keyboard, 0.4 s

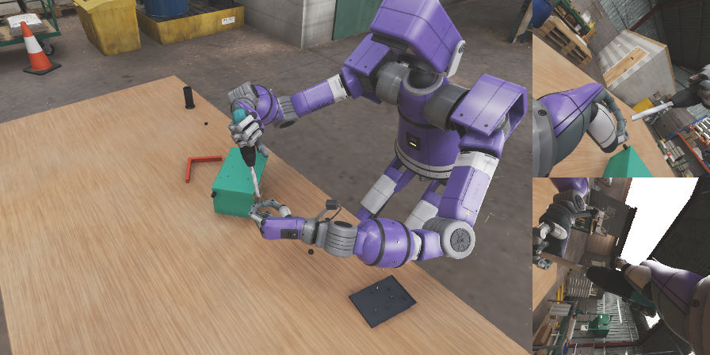R -81 462 648, -53 17 -83, 75 -36 -55, 0, tips 64 97 78, 21 40 88, 5 33 79, -11 26 63. L -22 628 635, -52 5 85, 85 0 52, 0, tips 19 -39 106, 19 -51 108, 7 -45 63, -10 -43 56. Base. Camera 845, 0 65 76, 100 0 0

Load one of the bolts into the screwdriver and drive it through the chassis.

R> a12 f6 w22 k8 q1 l5 L> f1
